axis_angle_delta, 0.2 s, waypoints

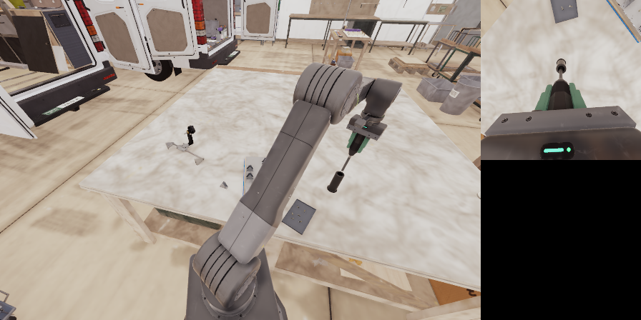R 421 -547 271, 0 0 -100, 82 58 -1, 32. Base. Camera -86 -14 735, 73 -9 -68, -13 -99 0

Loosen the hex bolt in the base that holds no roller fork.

position: 1.7 3.7 1.0; rotation: -0.57 0.22 -0.79 0.3; gripper: 0.0
base: 0.0 0.0 0.0
